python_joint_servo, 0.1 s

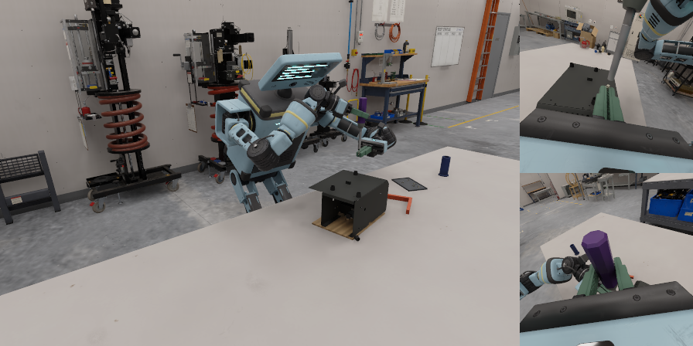R joints 106 13 -50 112 -128 71 32, 517 95 388, 53 76 -38, 82 -57 0, 28. L joints 71 48 -40 111 -59 44 -53, 511 98 226, 17 -98 -14, -99 -17 1, 2. Torso joints 364. Base. Camera 1352 -924 624, -79 50 -35, 54 84 -4
right.servo_j([1.855, 0.225, -0.874, 1.963, -2.238, 1.243, 0.552])
right.gripper.move(0.028)
left.servo_j([1.248, 0.846, -0.703, 1.931, -1.033, 0.766, -0.932])
left.gripper.move(0.002)
torso.move(0.364)
base.move(0.000, 0.000, 0.000)

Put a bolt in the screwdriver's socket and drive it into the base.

right.servo_j([1.850, 0.226, -0.876, 1.967, -2.247, 1.243, 0.558])
right.gripper.move(0.000)
left.gripper.move(0.003)
